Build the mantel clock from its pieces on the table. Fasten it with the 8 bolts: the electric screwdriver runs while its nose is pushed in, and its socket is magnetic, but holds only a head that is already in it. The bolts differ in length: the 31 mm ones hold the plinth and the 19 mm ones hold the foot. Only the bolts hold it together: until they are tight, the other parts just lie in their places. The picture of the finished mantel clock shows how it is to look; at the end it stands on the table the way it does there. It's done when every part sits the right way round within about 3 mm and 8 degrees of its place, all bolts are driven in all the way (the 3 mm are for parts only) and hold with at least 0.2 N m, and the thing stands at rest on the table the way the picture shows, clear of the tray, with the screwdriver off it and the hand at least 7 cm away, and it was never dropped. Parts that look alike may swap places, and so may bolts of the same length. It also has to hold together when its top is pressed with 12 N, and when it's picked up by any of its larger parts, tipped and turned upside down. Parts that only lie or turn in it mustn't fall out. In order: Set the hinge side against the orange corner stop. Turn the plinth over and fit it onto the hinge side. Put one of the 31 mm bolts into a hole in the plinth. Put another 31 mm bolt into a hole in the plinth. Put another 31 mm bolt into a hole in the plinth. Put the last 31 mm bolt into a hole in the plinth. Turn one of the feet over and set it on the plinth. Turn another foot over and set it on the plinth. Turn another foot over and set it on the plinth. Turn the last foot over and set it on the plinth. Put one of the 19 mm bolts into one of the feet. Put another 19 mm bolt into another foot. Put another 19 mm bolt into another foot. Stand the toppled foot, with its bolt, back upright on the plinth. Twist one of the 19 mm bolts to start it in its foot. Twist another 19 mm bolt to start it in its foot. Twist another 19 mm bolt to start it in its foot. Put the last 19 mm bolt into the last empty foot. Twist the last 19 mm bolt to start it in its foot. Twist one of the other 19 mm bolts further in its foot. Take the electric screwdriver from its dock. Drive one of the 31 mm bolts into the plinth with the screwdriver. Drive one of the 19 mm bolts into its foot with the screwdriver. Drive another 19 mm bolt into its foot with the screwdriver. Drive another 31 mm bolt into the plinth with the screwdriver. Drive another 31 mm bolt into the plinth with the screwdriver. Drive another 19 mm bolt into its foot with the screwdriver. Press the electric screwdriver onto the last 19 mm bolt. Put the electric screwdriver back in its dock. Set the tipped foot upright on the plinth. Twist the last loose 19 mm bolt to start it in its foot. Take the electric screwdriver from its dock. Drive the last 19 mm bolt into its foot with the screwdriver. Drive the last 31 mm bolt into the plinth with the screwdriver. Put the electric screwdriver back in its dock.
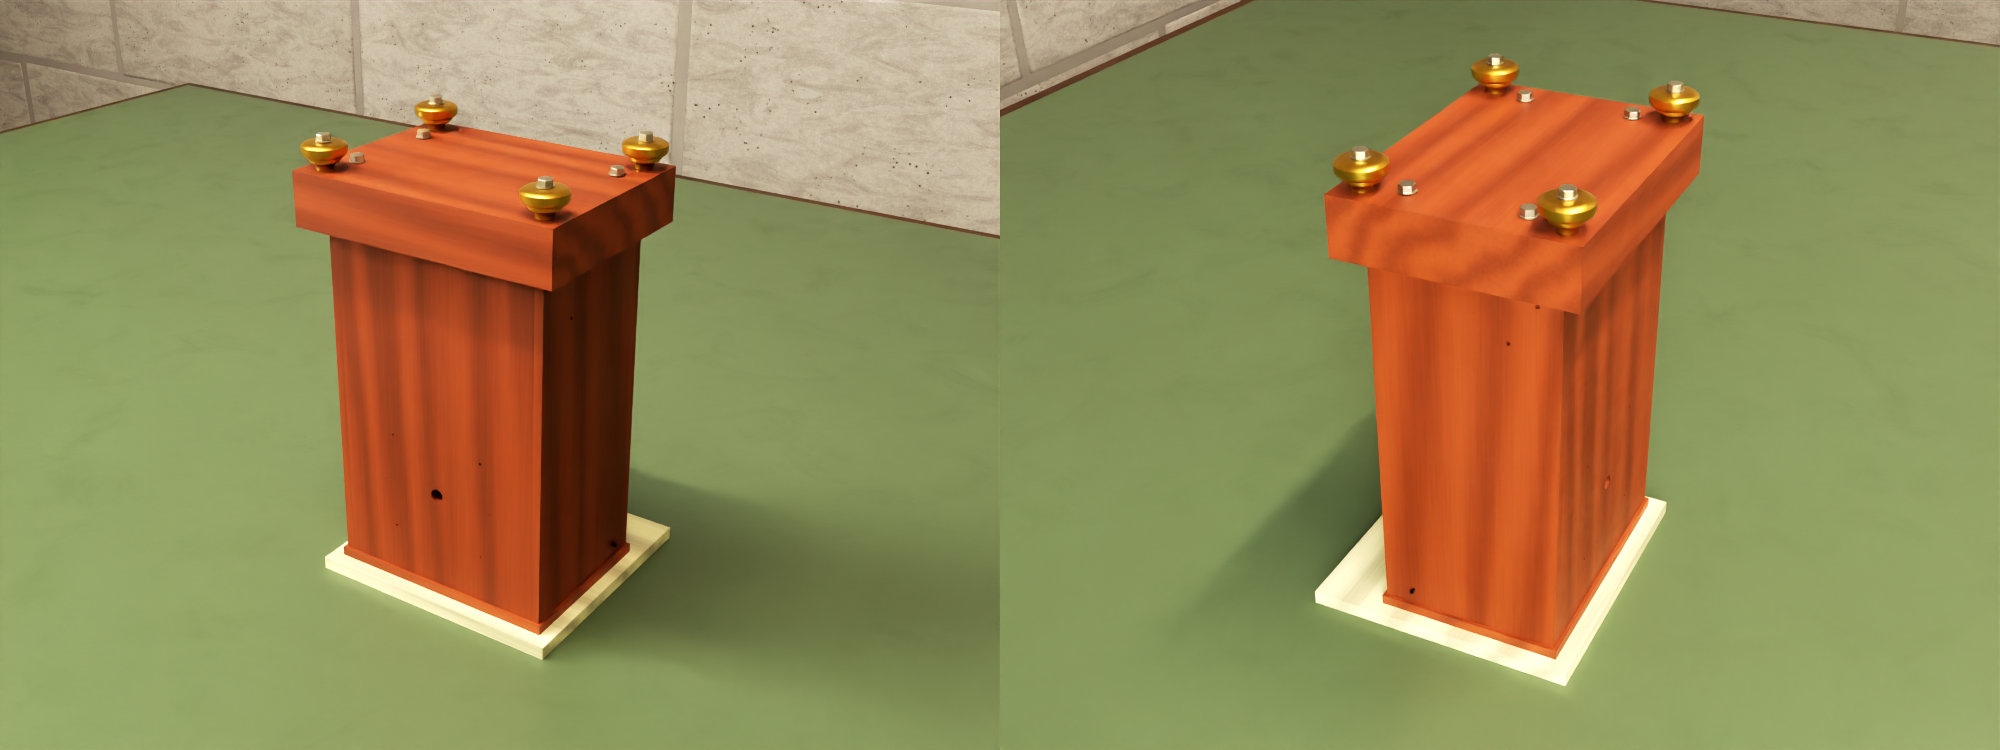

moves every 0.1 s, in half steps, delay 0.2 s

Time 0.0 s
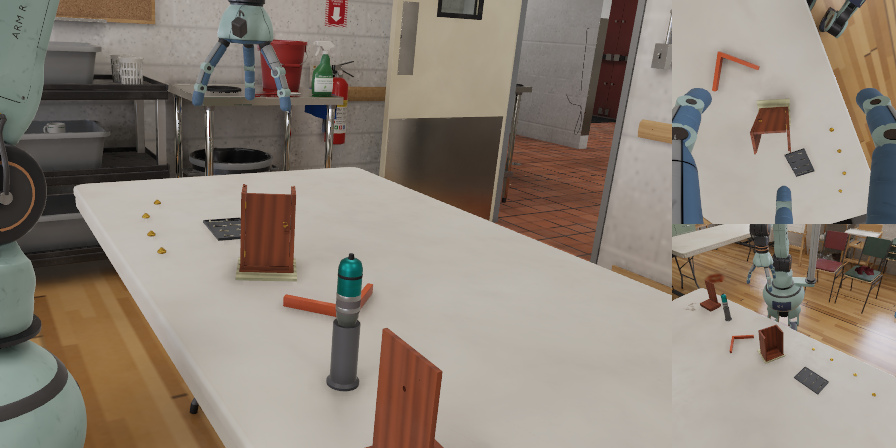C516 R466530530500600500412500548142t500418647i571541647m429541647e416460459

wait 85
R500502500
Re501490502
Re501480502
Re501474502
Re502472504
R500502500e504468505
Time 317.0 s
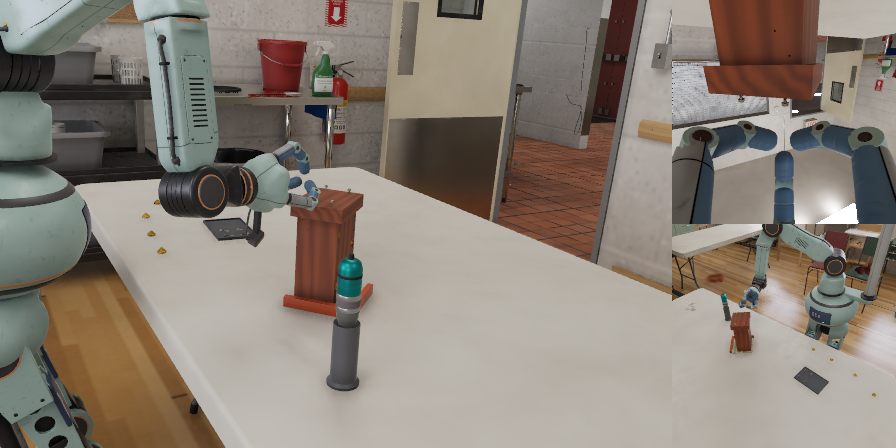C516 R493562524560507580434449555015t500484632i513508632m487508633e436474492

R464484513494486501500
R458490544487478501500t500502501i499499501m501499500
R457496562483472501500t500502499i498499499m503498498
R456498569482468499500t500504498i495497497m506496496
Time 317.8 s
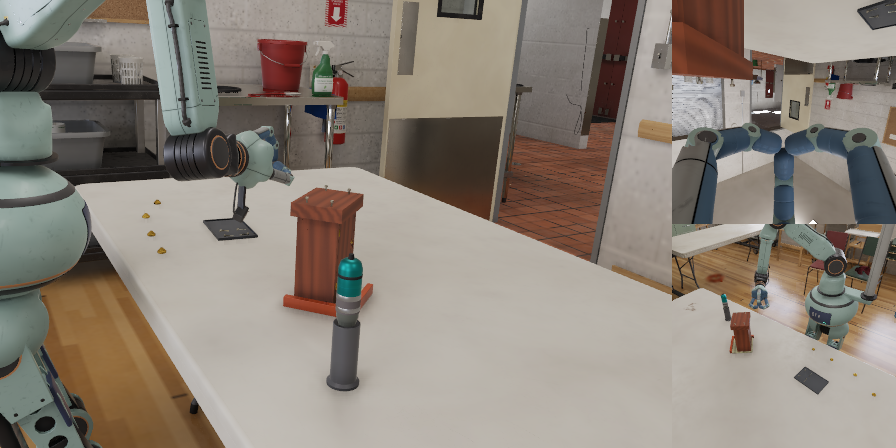C516 R476559543531524592418458539000t500491629i507503629m494503628e433462502

R465502556484466494500t500497504i504503504m496503504
R466504554486466493500m496503504
R468506551485466491500
R468506551487468490500
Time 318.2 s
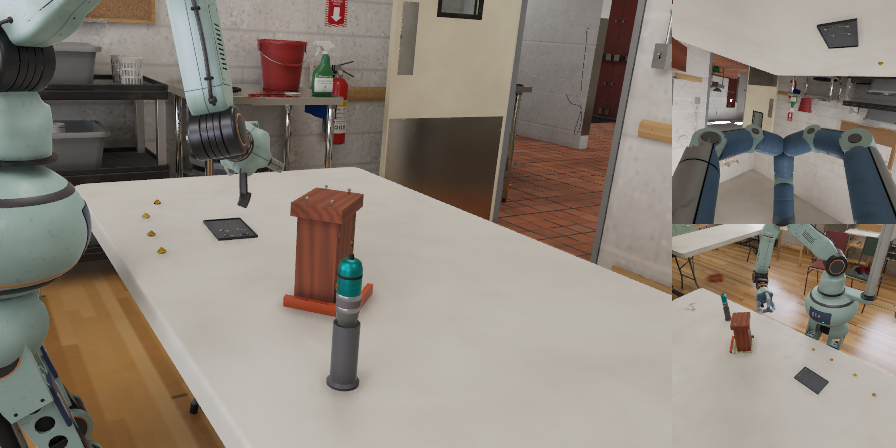C516 R468560555509534594408467521003t500490632i508505631m492504631e433458512

R469510550487466490500
R470512548487466490500
R472512547488466492500
R473514544490466491500
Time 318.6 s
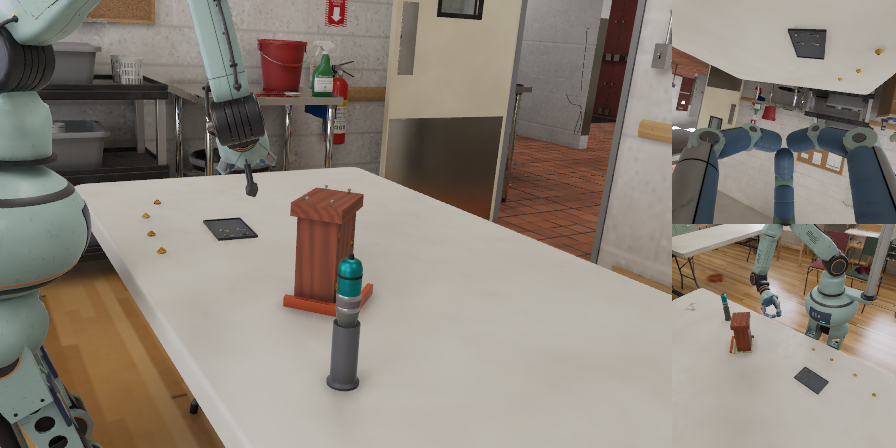C516 R460562566488544589403475500007t500489633i510506632m490506632e433456521

R473516544491466489500
R472516547491466489500
R472516547491466489500
R473516544491466489500
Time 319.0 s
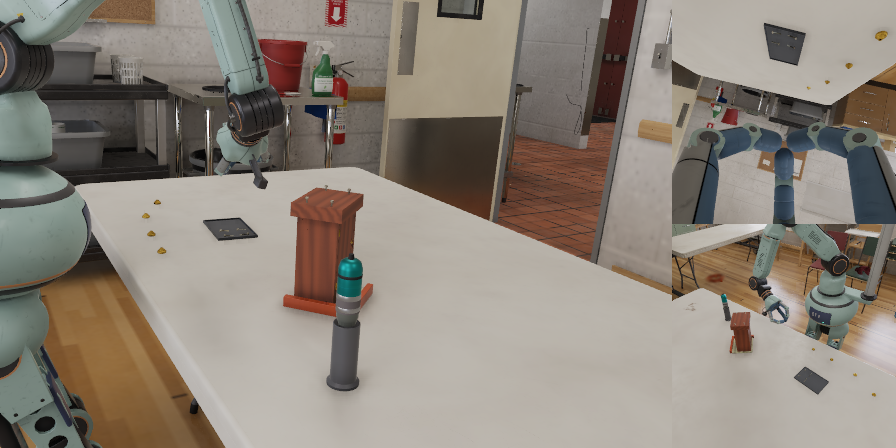C516 R454566576470552580405482476007t500489633i510506632m490506632e434456531

R473516542493466488500
R472516540493468488500
R474516540494468487500
R476516541494466487500
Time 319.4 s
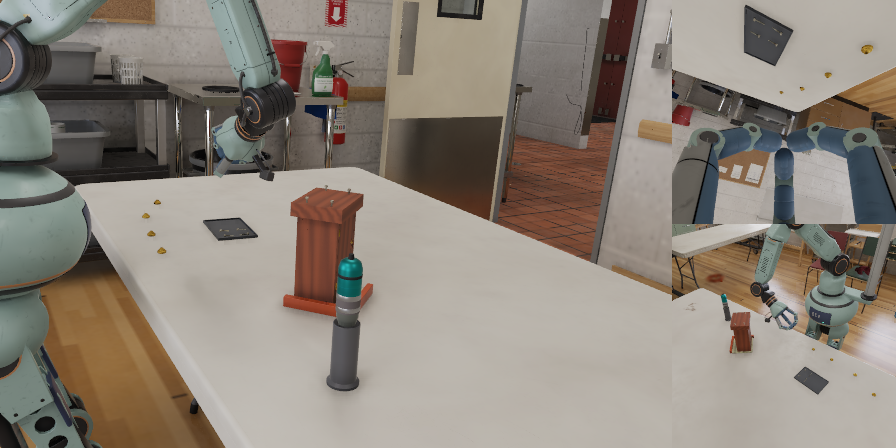C516 R447570585456560567413488453007t500489633i510506632m490506632e433456542

R475516543494466487500
R473516544496466486500
R472516540497466488500
R474516540497466488500
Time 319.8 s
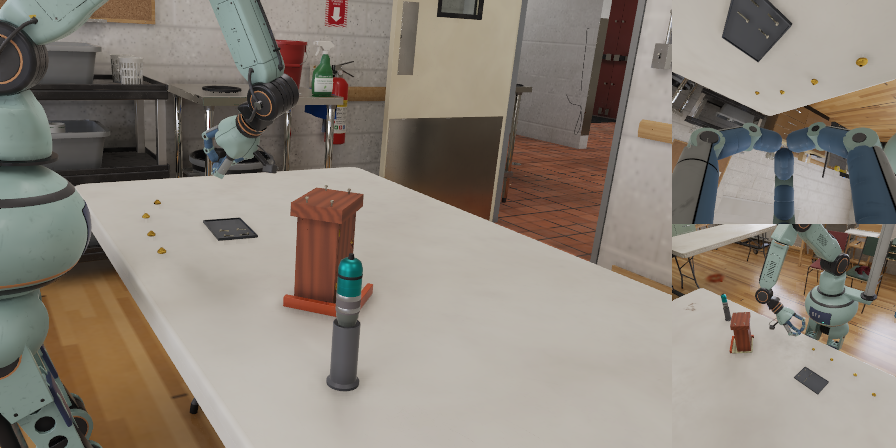C516 R441573595446567551427494432007t500489633i510506632m490506632e432457552

R474514542498466486500
R473514542498468486500
R470516541499466487500
R472516540501466487500
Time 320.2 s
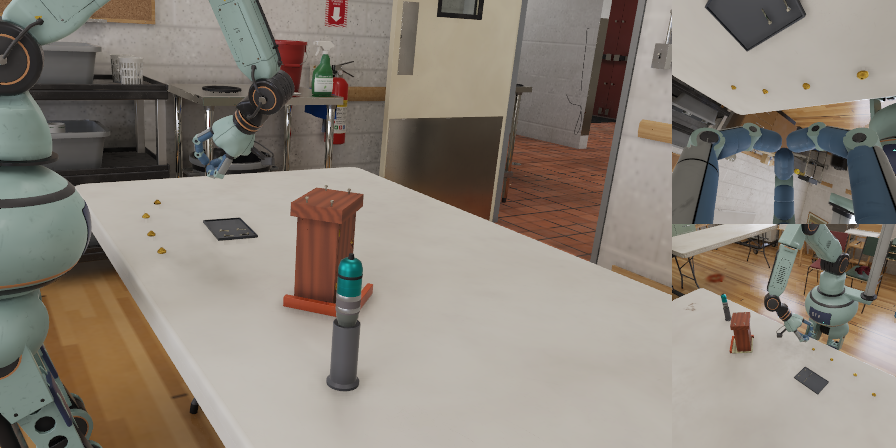C516 R435577603442573536446499416007t500489633i510506632m490506632e429457562

R474516542501468487500
R473516544501466487500
R473516544500466485500
R473516542503466486500
